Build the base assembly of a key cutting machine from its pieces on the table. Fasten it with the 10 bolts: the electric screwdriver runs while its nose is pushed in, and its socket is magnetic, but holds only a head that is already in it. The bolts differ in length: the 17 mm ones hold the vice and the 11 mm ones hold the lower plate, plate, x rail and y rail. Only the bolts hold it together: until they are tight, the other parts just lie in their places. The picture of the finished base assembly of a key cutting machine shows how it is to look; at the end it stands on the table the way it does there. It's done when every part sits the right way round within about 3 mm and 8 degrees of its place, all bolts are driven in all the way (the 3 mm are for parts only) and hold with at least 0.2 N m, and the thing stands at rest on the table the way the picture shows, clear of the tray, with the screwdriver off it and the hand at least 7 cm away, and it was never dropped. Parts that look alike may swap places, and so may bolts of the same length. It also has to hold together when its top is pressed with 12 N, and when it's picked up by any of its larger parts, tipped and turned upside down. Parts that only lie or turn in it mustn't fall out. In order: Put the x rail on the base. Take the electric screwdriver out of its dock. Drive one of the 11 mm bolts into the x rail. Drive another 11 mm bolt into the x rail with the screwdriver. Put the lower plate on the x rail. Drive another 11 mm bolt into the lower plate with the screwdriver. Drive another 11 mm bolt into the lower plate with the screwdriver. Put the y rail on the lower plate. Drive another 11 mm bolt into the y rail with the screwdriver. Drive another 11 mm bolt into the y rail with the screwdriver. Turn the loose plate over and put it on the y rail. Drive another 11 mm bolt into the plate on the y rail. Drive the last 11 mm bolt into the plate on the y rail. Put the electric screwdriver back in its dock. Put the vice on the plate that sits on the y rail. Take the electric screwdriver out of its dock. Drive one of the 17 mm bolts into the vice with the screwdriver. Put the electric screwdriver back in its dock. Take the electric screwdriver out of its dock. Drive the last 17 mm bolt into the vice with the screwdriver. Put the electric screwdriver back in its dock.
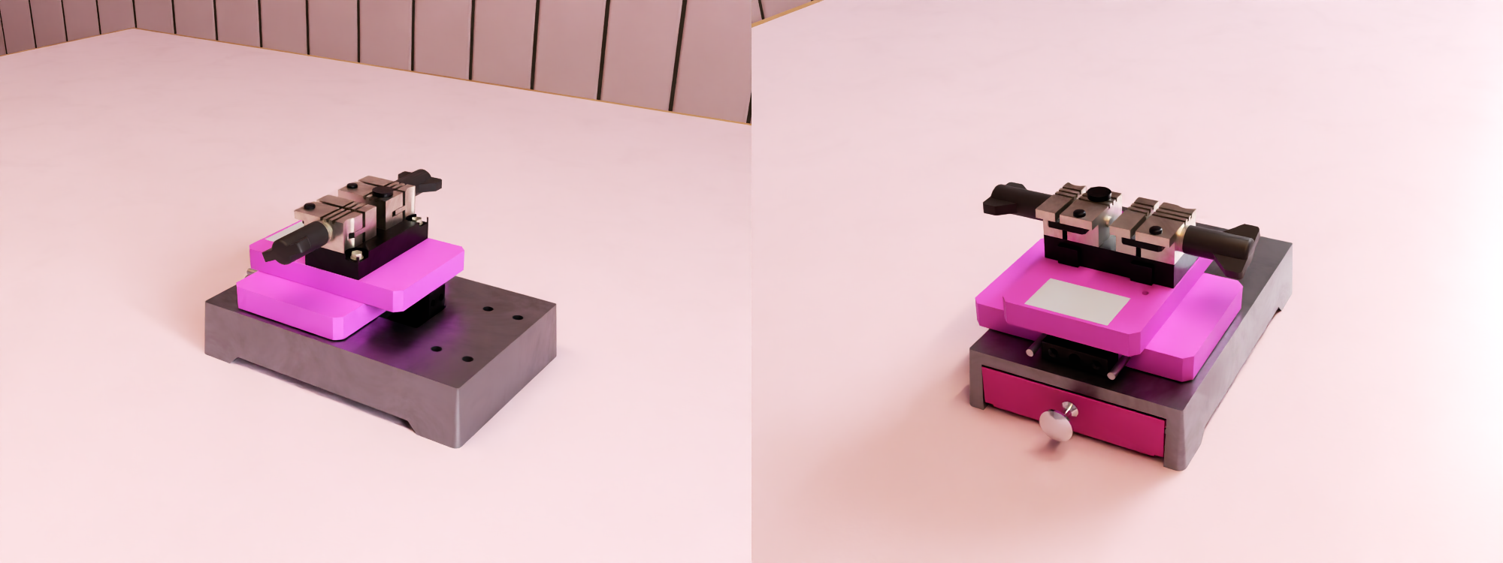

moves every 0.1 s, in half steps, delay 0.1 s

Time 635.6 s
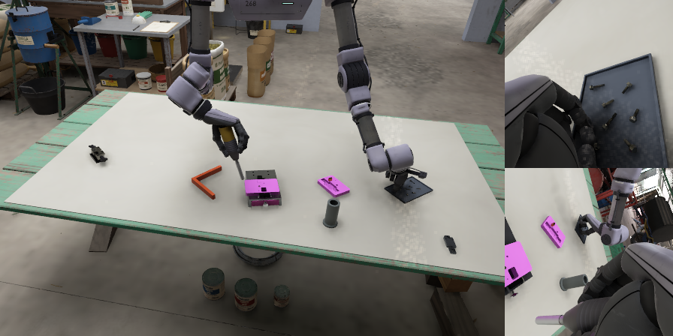C536 R486649480525586456593490535026t515525624i522566626m505566625r488559622l469561609e452627567 L633709511500600500450500413000t515460607i521448608m505456572r489460564l473462558e586618549

Lm500500497r500500497l500500498
L499500502m500500497r500500497l500500498
L499498502m500500497r500500497l500500498
L500488500m500500497r500499498l500499498
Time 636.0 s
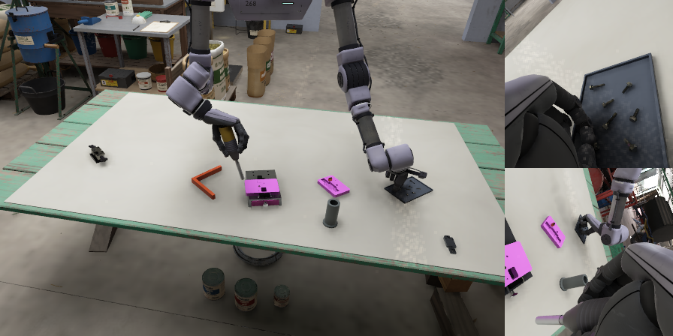C536 R486649480525586456593490535026t515525624i522566626m505566625r488559622l469561609e452627567 L633709511500600500450500413000t515459607i521448609m505456568r489460560l473462555e586618549

L500478498r500499498l500499498
L500470498m500499498r500499499
L500466500r500499499l500499499
L500472500
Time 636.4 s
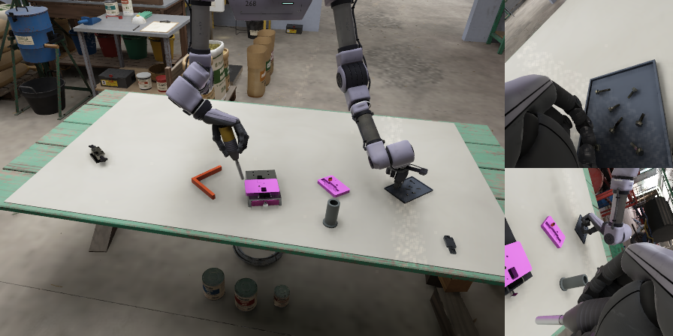C536 R486649480525586456593490535026t515525624i522566626m505566625r488559622l469561609e452627567 L633705511500600500450499413000t515459607i521448609m505456565r488459558l473461553e586620554

L498480500
L498490500
hold
hold
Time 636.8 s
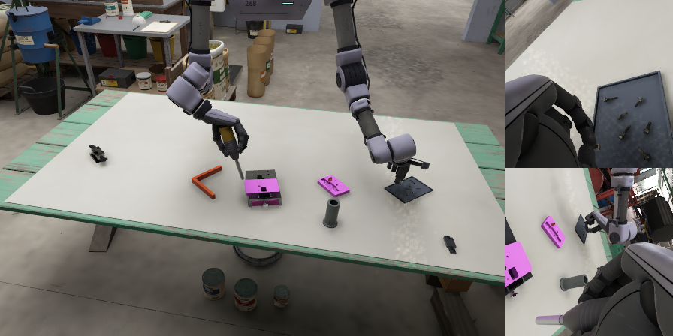C536 R486649480525586456593490535026t515525624i522566626m505566625r488559622l469561609e452627567 L633700511500600500450499413000t515459607i521448609m505455564r488458557l472460552e587621557

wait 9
Lt501498500
hold
hold
Li500504498
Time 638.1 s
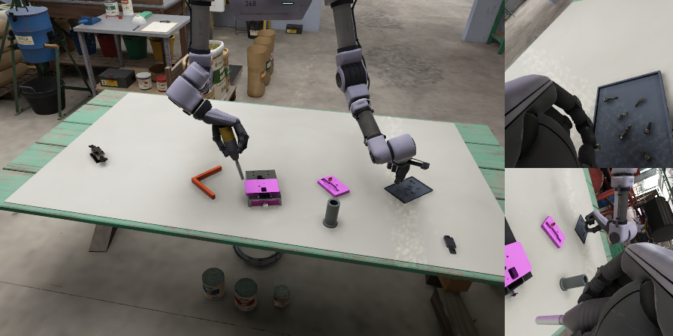C536 R486649480525586456593490535026t515525624i522566626m505566625r488559622l469561609e452627567 L633700511500600500450500413000t515459607i521448609m505455564r488458557l472460552e587621557

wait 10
Rt506539483
hold
hold
hold
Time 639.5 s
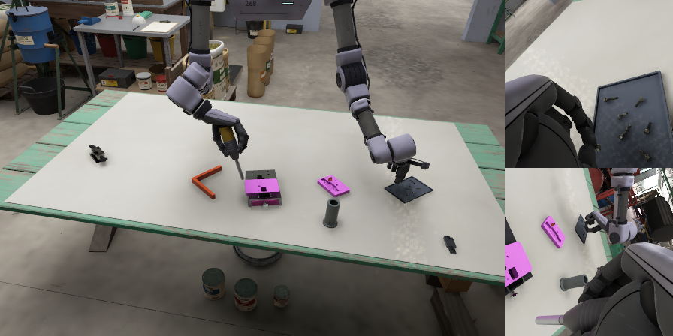C536 R486649480525586456593490535026t515525624i522566626m505566625r488559622l469561609e452627567 L633700511500600500450500413000t515459608i521449609m505455564r488458557l472460552e587621557

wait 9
Rt505539483
hold
hold
hold
hold
hold
hold
hold
hold
R503498497498500499500 L495498497500502502500
R513500493496498493500 L488496493500508502500
R527504485491498486500 L478492485497518505500
R546510475484496477500 L463484474496528509500
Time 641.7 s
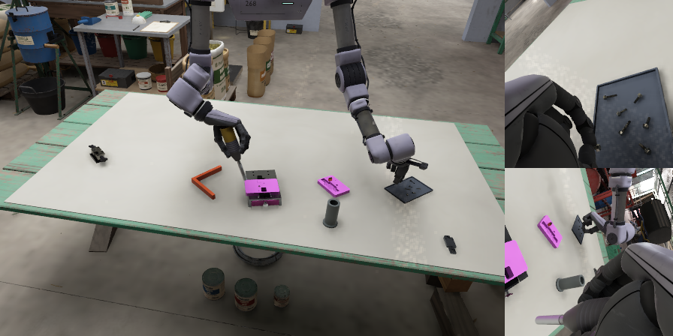C536 R488650479529584455593488536026t515525624i522566626m505566625r488559622l469561609e453627567 L631699510498600500447499415000t515459608i521449609m505455564r488458557l472460552e586621557

R564514467480494468500 L451476464494538512500
R573514459475492463500 L443474458491546514500
R576516458473492461500 L438476453489552515500
R579516459473492461500 L435482449487556515500
